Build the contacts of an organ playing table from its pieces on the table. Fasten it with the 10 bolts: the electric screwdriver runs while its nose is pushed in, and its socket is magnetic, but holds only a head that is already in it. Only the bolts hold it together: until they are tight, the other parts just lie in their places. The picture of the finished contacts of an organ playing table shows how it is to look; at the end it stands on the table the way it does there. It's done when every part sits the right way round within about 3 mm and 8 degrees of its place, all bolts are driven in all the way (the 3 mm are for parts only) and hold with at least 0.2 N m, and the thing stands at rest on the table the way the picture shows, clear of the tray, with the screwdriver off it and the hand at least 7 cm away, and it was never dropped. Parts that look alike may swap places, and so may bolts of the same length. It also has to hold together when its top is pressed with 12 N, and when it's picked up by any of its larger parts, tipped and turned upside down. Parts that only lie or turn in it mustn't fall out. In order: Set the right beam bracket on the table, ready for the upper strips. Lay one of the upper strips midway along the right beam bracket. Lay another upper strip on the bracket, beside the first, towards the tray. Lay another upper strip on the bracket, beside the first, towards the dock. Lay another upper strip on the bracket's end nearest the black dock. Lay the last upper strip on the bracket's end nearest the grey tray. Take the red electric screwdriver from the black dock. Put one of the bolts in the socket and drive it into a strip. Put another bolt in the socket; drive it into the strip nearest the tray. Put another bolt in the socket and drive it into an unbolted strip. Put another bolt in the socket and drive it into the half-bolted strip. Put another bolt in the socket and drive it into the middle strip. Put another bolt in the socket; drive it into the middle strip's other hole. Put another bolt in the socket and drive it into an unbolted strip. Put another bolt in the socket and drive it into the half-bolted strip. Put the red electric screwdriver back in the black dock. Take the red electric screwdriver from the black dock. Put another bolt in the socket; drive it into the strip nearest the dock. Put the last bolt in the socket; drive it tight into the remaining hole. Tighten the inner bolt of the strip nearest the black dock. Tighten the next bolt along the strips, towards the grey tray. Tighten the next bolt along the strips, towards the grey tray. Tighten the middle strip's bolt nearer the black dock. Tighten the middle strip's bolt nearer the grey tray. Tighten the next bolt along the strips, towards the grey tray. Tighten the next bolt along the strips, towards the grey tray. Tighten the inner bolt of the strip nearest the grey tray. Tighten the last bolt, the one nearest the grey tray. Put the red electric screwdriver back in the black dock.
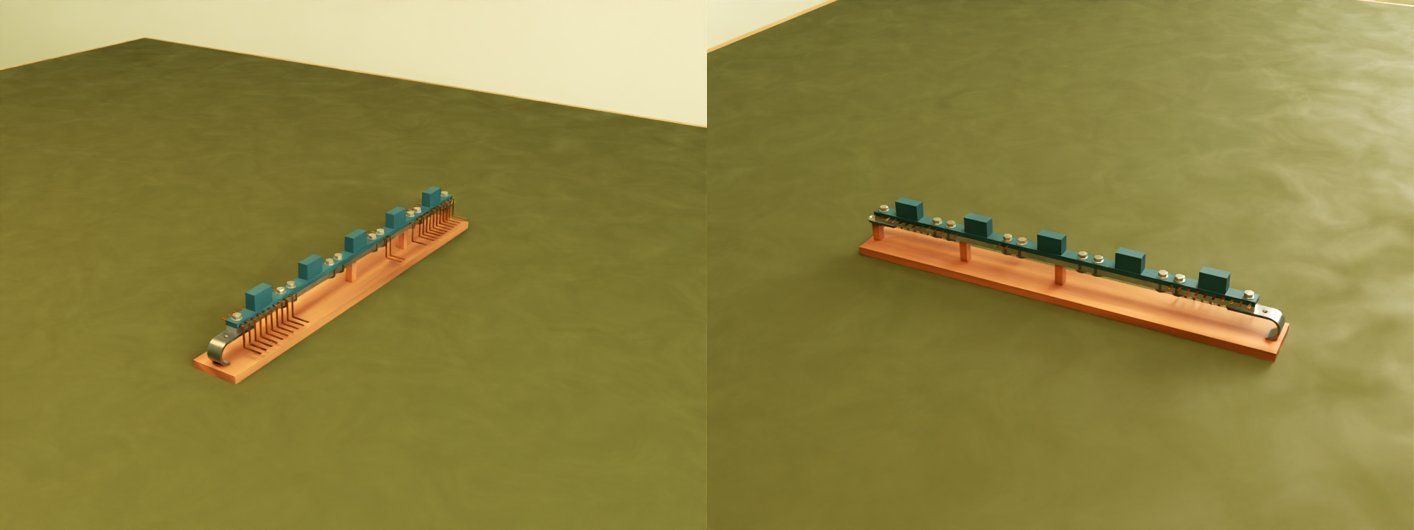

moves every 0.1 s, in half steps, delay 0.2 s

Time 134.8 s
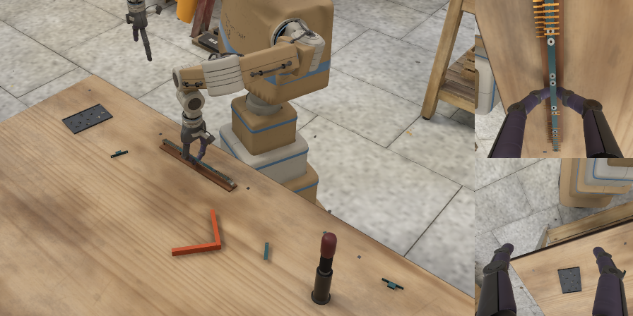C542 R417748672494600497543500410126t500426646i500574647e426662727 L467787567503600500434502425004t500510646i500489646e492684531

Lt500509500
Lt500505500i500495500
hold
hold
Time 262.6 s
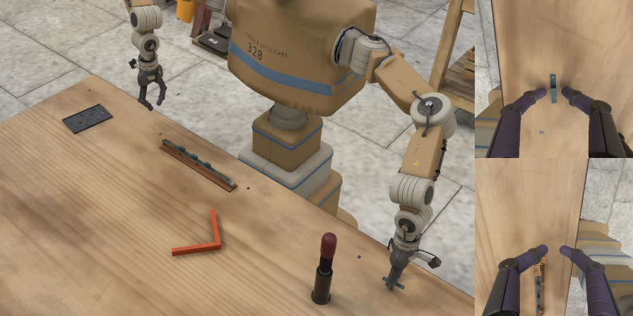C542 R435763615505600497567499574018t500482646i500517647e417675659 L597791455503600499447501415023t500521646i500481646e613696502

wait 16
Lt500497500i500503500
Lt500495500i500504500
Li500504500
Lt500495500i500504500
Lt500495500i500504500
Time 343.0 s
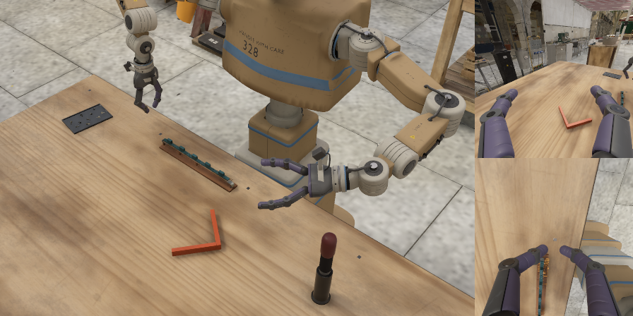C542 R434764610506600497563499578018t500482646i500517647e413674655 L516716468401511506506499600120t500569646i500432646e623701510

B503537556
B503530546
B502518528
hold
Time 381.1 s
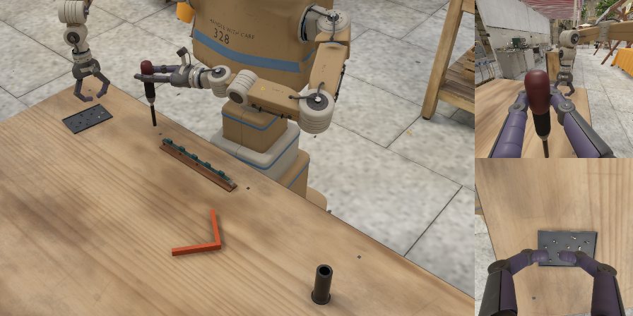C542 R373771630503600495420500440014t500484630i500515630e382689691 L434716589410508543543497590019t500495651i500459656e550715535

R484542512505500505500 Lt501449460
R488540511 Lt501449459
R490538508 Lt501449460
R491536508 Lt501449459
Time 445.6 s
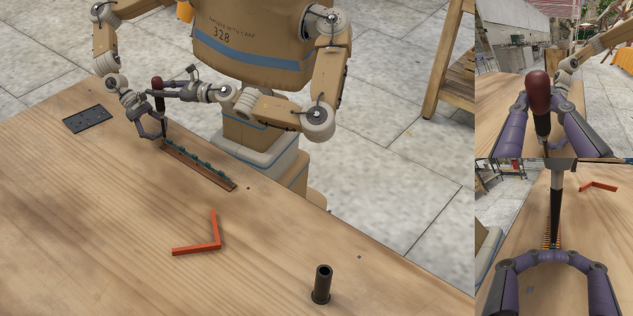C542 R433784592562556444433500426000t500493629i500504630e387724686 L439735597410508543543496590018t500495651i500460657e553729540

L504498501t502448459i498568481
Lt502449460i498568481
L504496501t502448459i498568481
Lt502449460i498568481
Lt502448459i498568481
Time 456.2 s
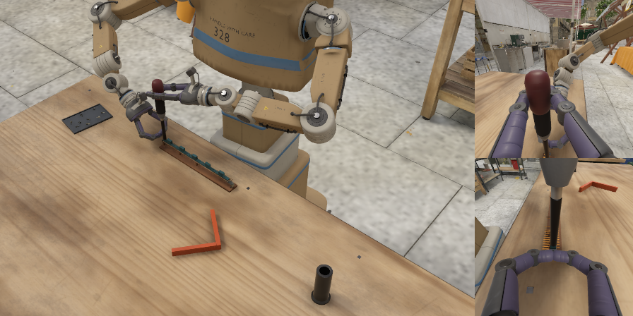C542 R433784592562556444433500426000t500493629i500504630e387724685 L439737597410508543543496590018t500495651i500460657e554730541

Lt502448459i498568481
Lt502449460i498568481
Lt502448459i498568481
Lt502449460i498568481
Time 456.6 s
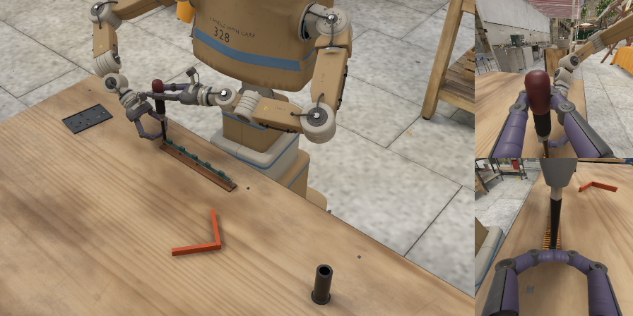C542 R433784592562556444433500426000t500493629i500504630e387724685 L439737597410508543543496590018t500495651i500460657e554730541

Lt502448459i498568481
Lt502449460i498568481
Lt502448459i498568481
Lt502449460i498568481
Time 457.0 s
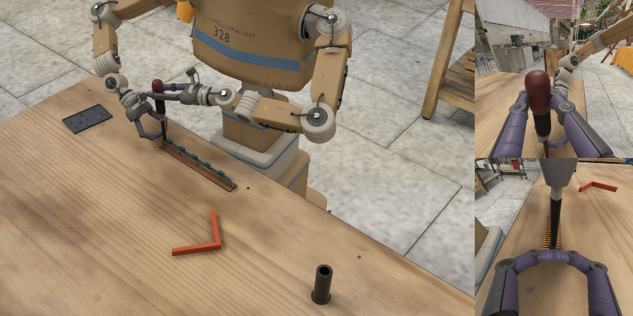C542 R433784592562556444433500426000t500493629i500504630e387724685 L439737597410508543543496590018t500495651i500460657e554730541

Lt502448459i498568481
Lt502449460i498568481
Lt502448459i498568481
Lt502449460i498568481
Lt502448459i498568481
Lt502449460i498568481
Lt502448459i498568481
Lt502449460i498568481
Lt502448459i498568481
Lt502449460i498568481
Lt502448459i498568481
Lt502449460i498568481
Lt502448459i498568481
Lt502449460i498568481
Lt502448459i498568481
Lt502449460i498568481
L511502494505500505500t502448459i498568481
L519500486510500510500t502449460i498568481e527514502
L533502473518500519500t502448459i498568481
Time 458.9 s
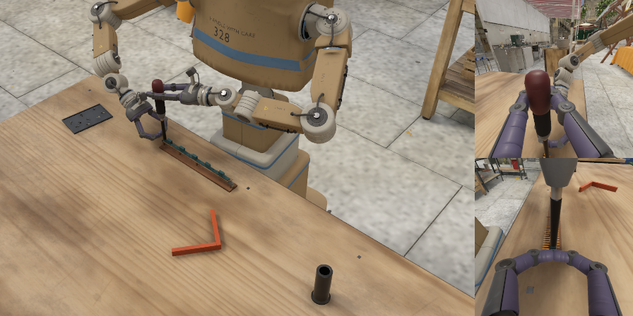C542 R433784592562556444433500426000t500493629i500504630e387724685 L439737597410507543543496590018t500495651i500460657e554730541

L543506462523500524500t502449460i498568481
L546512457526500527500t502448459i498568481
L547516459527500529500t502449460i498568481
L543518462526500527500t502448459i498568481
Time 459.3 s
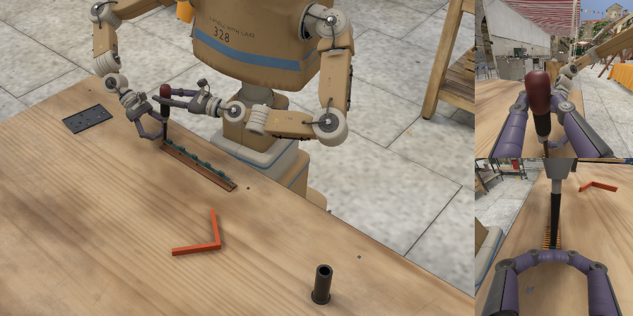C542 R433784592562556444433500426000t500493629i500504630e387724685 L446737591411489543544491589018t500495651i500460657e563735543

L536514470521500522500t502449460i498568481
L521500485t502448459i498568481
L502484502500500498500t502449460i498568481
L480468521487500486500t502448459i498568481e484470473
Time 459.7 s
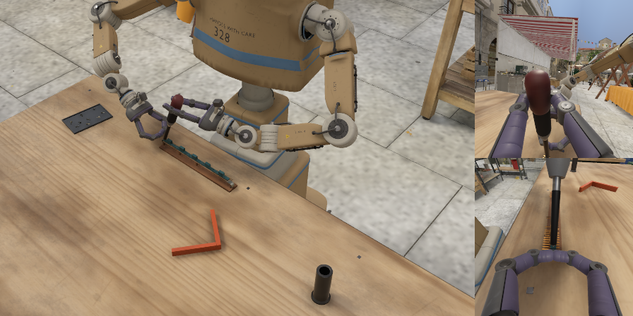C542 R433784592562556444433500426000t500493629i500504630e387724685 L454739583414467540547484587018t500495651i500460657e571743549

L467462536479500478500t502449460i498568481
L458462544474500475500t502449459i498568481
L453466547474500473500t502449460i498568481
L453474547473500471500t502449459i498568481e427442473
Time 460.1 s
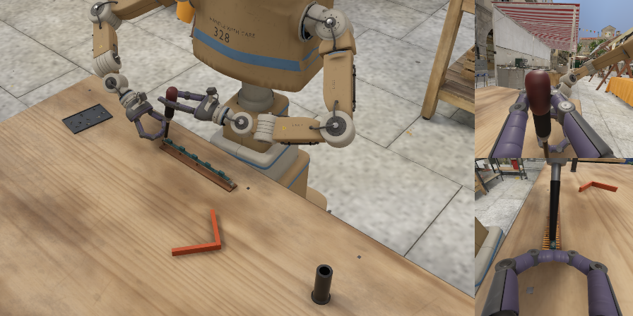C542 R433784592562556444433500426000t500493629i500504630e387724686 L448734588411481542545488588018t500495651i500460657e568739545

L458480544474500473500t502449460i498568481
L477488525482498483500t502449459i498568481
L494492509t502449460i498568481
Lt502449459i498568481
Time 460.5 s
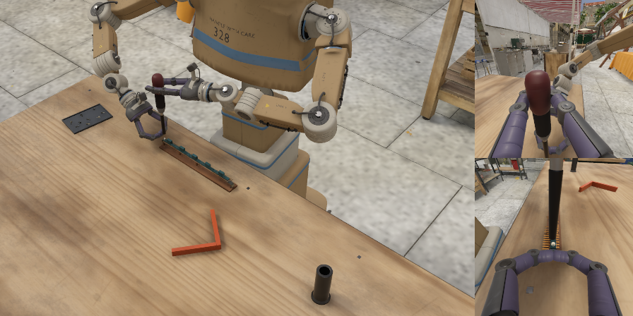C542 R432784592562556444433500426000t500493629i500504630e387724686 L438731598410506544543495590018t500494651i500460657e555728540

Lt502449460i498568481
Lt502449459i498568481
Lt502449460i498568481
Lt502449459i498568481
Lt502449460i498568481
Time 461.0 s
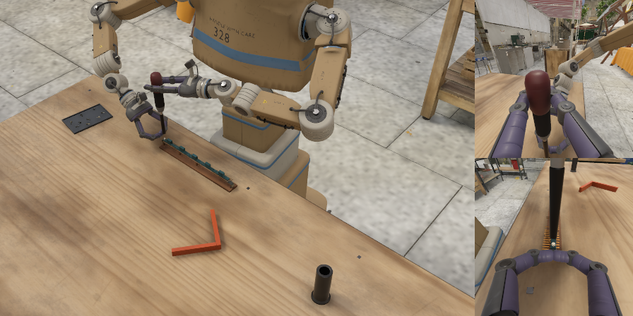C542 R433784592562556444433500426000t500493629i500504630e387724686 L438731598410508543543496590018t500494651i500460657e552726539

Lt502449459i498568481
Lt502449460i498568481
Lt502449459i498568481
Lt502449460i498568481
Lt502449459i498568481
Lt502449460i498568481
Lt502449459i498568481
Lt502449460i498568481
Lt502449459i498568481
Lt502449460i498568481
Lt502449459i498568481
Lt502449460i498568481
Lt502449459i498568481
Lt502449460i498568481
Lt502449459i498568481
Lt502449460i498568481
Lt502449459i498568481
Lt502449460i498568481
Lt502449459i498568481
Lt502449460i498568481
Lt502449459i498568481
Lt502449460i498568481
Lt502449459i498568481
Lt502449460i498568481
Lt502449459i498568481
Lt502449460i498568481
Lt502449459i498568481
Lt502449460i498568481
Lt502449459i498568481
Lt502449460i498568481
Lt502449459i498568481
Lt502449460i498568481
Lt502449459i498568481
Lt502449460i498568481
Lt502449459i498568481
Lt502449460i498568481
Lt502449459i498568481
Lt502449460i498568481
Lt502449459i498568481
Lt502449460i498568481
Lt502449459i498568481
Lt502449460i498568481
Lt502449459i498568481
Lt502449460i498568481
Lt502449459i498568481
Lt502449460i498568481
Lt502449459i498568481
Lt502449460i498568481
Lt502449459i498568481
Lt502449460i498568481
Lt502449459i498568481
Lt502449460i498568481
Lt502449459i498568481
Lt502449460i498568481
Lt502449459i498568481
Lt502449460i498568481
Lt502449459i498568481
Lt502449460i498568481
Lt502449459i498568481
Lt502449460i498568481
Lt502449459i498568481
Lt502449460i498568481
Lt502449459i498568481
Lt502449460i498568481
Lt502449459i498568481
Lt502449460i498568481
Lt502449459i498568481
Lt502449460i498568481
Lt502449459i498568481
Lt502449460i498568481
R500496502 Lt502449459i498568481
R493490508500502502500t500500499i500500499 L502490502t502449460i498568481
R481482516503500503500t500495500i500506500 L502482502t502449459i498568481
R457474528508500510500t500492501i500510501 L502472502t502449460i498568481
R434470537516500517500i500510501 L504470499t502449459i498568481
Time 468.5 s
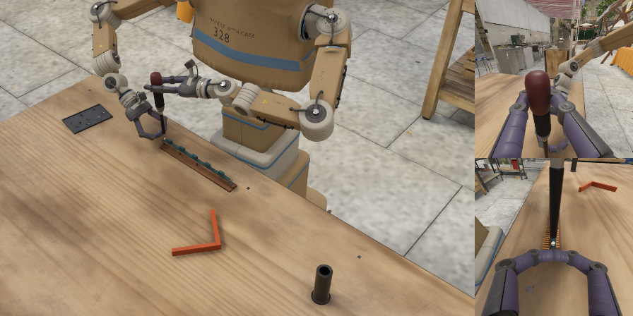C542 R432784593561556444432500426000t500493629i500504630e387723686 L438731598410508543543496590018t500494651i500460657e552726539

R416472538524500526500 L504472501t502449460i498568481
R411478535529500531500 L504478501t502449459i498568481
R407482534531500532500e486448481 Lt502449460i498568481
R407482534531498532500 L502492500t502449459i498568481
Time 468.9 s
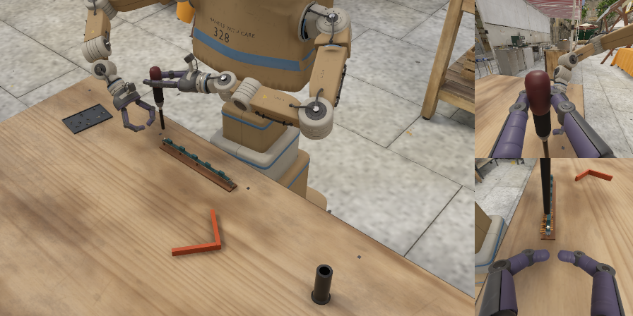C542 R419779599554568450432500427012t500485630i500514630e384714691 L438726598410508543543496590018t500494651i500460657e552724538

R403478535532498536500 Lt502449460i498568481
R405478535534500536500 Lt502449459i498568481
R405480535534500536500e494458450 Lt502449460i498568481
R407484534534500534500e495448446 Lt502449459i498568481e497494497
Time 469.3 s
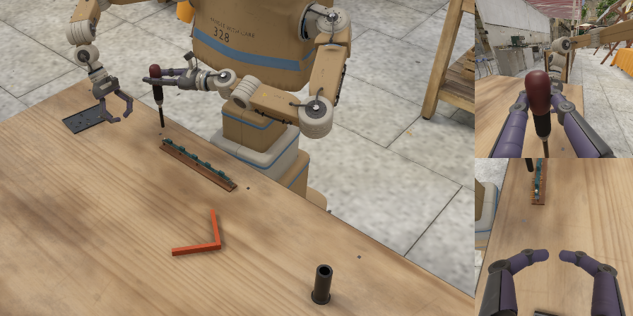C542 R398776607536587466432500426014t500485630i500515630e382705687 L438724598410508543543496590018t500494651i500460657e551723538

R409482534532500536500e499440445 Lt502449460i498568481
R411482533532500536500e504440442 Lt502449459i498568481
R419490532529498533500e506450443 Lt502449460i498568481
R430504527524500526500e508466451 Lt502449459i498568481
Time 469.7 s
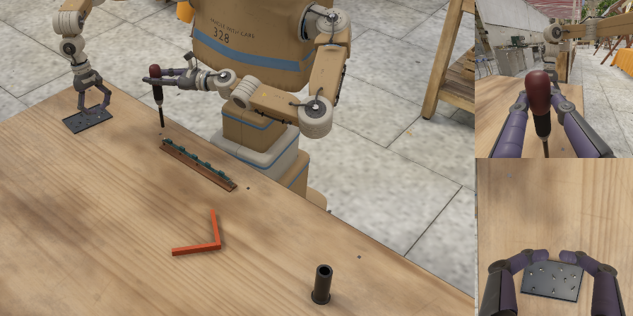C542 R378772614514598487432500427014t500485630i500515630e381695679 L438724598410508543543496590018t500494651i500460657e551722538

R447518521516500519500 Lt502449460i498568481e498500498
R468528513 Lt502449459i498568481
R481538508 Lt502449460i498568481
R486546509 Lt502449459i498568481
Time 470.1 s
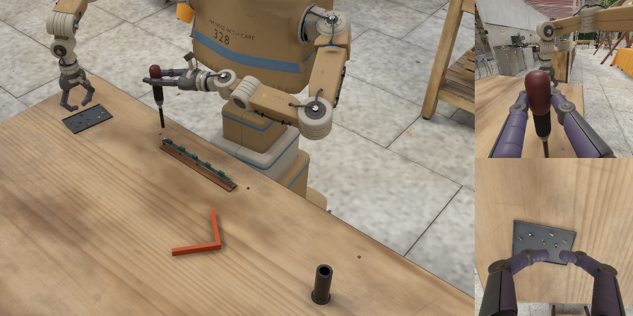C542 R363773620497600503432500427014t500485630i500515630e382687671 L438725598410508543543496590018t500494651i500460657e551723537

R487542505 Lt502449460i498568481
R491538504 Lt502449459i498568481
R493528504 Lt502449460i498568481
R497516503 Lt502449459i498568481
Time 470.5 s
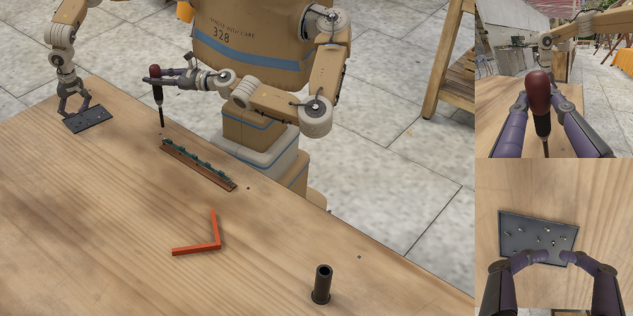C542 R359782621496600504432500426014t500485630i500515630e382691668 L438724598410508543543496590018t500494651i500460657e551722538

R500504502 Lt502449460i498568481
R502500502500500502500 Lt502449459i498568481
Lt502449460i498568481
R502496502 Lt502449459i498568481
